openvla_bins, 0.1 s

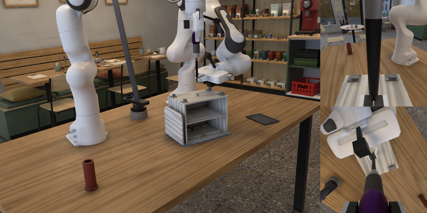R 160 -303 1359, 7 95 30, 5 29 -95, 36. L 180 -126 1418, -89 32 -32, -41 -25 88, 2. Camera 1343, -6 -95 -30

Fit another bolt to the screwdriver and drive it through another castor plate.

128 128 128 128 128 128 85 128 128 128 128 128 128 0
